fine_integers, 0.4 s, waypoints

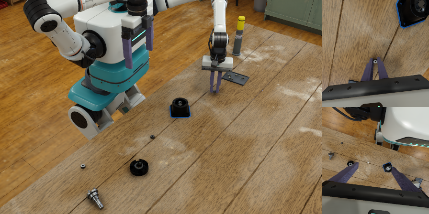R 257 -165 327, 0 0 -100, 0 100 0, 128. L 440 164 27, 0 3 -100, -94 -34 -1, 15. Base. Camera 850 -1059 982, -38 67 -64, 87 49 0
25694,-16488,32736,-68,31411,-12,12800,44028,16412,2651,-25491,17909,335,1504,0,0,0

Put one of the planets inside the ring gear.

25685,-16481,32723,-64,31406,-38,12800,43727,16912,2986,-27348,19367,-6868,910,2,-8,0
